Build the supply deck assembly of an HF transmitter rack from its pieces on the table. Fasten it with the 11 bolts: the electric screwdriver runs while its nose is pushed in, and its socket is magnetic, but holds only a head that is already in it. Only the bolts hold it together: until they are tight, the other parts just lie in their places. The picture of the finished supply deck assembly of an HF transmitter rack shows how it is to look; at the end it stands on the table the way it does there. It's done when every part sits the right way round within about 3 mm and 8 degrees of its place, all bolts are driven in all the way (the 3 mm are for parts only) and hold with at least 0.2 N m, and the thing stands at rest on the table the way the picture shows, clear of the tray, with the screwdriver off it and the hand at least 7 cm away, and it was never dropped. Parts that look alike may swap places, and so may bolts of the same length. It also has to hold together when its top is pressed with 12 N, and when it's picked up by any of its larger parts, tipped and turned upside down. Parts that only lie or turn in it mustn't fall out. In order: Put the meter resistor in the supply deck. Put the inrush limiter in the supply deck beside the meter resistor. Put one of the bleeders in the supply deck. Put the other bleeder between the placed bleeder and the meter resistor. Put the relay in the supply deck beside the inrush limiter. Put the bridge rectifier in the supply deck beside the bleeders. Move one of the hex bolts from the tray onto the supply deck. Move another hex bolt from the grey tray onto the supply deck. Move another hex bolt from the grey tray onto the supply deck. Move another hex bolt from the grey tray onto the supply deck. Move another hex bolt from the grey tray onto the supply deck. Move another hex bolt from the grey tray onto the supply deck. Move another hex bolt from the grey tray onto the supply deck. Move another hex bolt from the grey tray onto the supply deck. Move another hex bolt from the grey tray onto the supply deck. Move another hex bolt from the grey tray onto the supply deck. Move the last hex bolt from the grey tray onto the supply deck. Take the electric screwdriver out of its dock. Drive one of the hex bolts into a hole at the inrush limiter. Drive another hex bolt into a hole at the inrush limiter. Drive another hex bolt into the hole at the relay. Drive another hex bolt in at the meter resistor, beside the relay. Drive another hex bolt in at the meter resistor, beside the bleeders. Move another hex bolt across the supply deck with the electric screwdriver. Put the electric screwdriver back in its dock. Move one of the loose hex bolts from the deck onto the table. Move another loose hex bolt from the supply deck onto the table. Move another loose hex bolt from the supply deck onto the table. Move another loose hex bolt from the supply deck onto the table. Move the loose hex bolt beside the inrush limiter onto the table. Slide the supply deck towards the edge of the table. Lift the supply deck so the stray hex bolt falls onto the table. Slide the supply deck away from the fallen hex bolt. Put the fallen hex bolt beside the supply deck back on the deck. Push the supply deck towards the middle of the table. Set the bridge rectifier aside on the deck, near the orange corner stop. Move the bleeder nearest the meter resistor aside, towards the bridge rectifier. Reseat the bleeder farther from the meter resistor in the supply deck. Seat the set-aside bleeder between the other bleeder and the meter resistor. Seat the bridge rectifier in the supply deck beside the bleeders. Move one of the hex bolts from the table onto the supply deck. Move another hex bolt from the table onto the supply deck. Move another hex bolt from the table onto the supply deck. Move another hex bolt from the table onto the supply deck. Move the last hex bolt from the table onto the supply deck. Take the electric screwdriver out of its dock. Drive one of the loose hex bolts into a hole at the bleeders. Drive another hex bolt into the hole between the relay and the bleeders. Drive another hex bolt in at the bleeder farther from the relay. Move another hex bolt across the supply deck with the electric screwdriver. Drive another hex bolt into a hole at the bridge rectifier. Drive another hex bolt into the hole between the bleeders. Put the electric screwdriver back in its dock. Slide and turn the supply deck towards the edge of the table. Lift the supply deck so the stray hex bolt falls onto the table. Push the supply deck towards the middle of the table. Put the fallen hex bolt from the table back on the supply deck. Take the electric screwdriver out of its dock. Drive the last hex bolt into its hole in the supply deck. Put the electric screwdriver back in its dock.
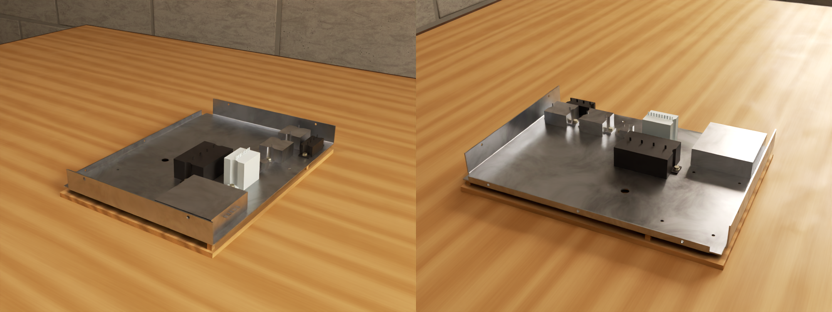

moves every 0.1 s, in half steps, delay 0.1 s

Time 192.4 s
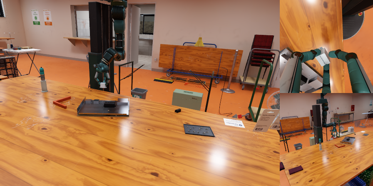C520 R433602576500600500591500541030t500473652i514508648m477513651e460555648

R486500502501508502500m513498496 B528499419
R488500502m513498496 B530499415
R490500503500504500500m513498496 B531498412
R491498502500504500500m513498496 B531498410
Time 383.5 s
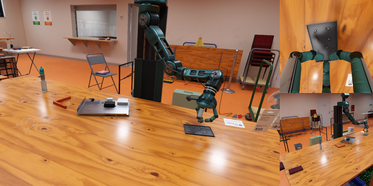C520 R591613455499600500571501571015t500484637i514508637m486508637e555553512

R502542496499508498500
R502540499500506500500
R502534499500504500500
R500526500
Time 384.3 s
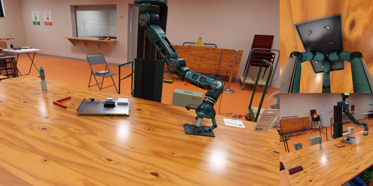C520 R591625454499600500575501566015t500484637i514508637m486508637e558548509

R498504501t500502500i498499500m502499500
Rt500505500i496497500m505497500
R500504503
R500504503500498500500t500504500i496498500m504498500
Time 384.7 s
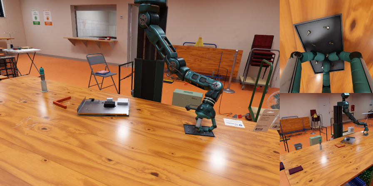C520 R591626454500600500575501566011t500487636i512507636m488507636e558548509

Rt500504500i496498500m504498500
R498502501501496502500t500504500i496498500m504498500
R498502501t500504500i496498500m504498500
Rt500500499i499500499m501500499
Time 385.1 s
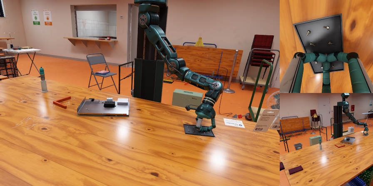C520 R591626454499600500574501568001t500491636i508505636m493504637e558549509

Rt500502498i497498497m503498497
Rt500503497i496498496m504497496
hold
hold
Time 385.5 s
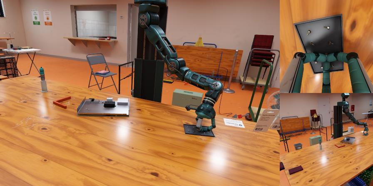C520 R591626454499600500573501568000t500492636i508504636m493504636e558549509

hold
hold
R498500501
R498496501
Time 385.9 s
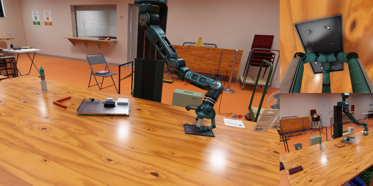C520 R591626454499600500573501568000t500492636i508505636m493504636e558549509

R500486500
R502474499
R501460502
R500450503
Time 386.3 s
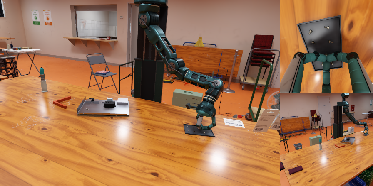C520 R591622454499600500573501568000t500492636i508505636m493504636e557550510

R500448503
R502452499
R502462499500502500500
R500476500
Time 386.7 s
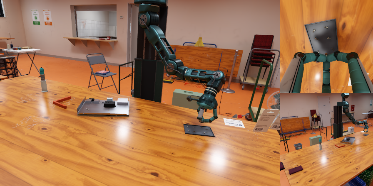C520 R591612454499600500573501568000t500492636i508505636m493504636e556551511

R500488500
hold
hold
hold
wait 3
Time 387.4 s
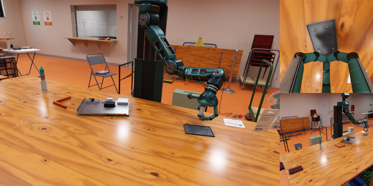C520 R591609454499600500574501567000t500492636i508505636m493504636e556551511

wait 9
R498500501
R493500501497504497500
R484500500495510494500
R467496501491520489500
R453490503486530483500
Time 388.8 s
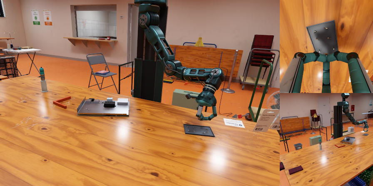C520 R589609454502600497577500564000t500492636i508505636m493504636e554553512

R438490507482540476500
R424490511480550470500
R418492517483556467500
R420492520486558465500
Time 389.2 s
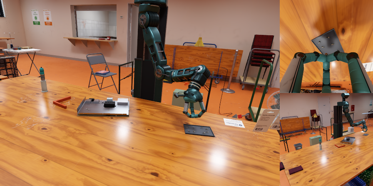C520 R576607456518597481592490537000t500492636i508505636m493504636e541563520

R427496519488558463500
R433500519489558462500
R437500518494558461500
R440498519496558461500
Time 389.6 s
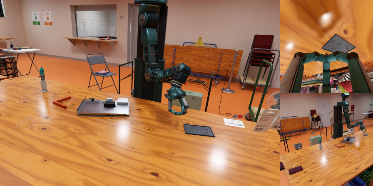C520 R561606460531587462594466498000t500492636i508505636m493504636e526570532

R443496519498560463500
R446498519501560463500
R452498517503560463500
R455498514503562463500
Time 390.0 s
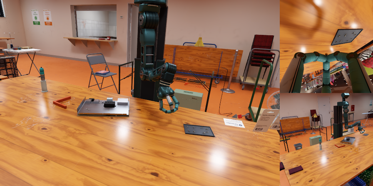C520 R549605463534577447572442461000t500492636i508505636m493504636e518572543

R455498514505562465500
R454500517506562466500
R454500517507562468500
R456500516508562470500
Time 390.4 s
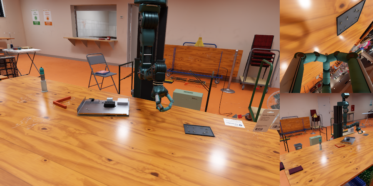C520 R539605467526572435531431435000t500492636i508505636m493504636e514572552

R455500514511562470500
R454502517513564471500
R456504519514564473500
R454504517514564473500
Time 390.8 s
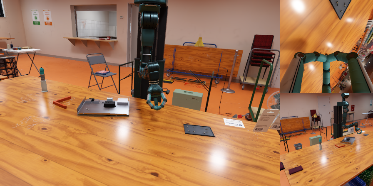C520 R530605470510573433483435426000t500492636i508505636m493504636e514571558

R455504514514564473500
R456502513515564474500
R455500514516564476500
R451500512518566477500
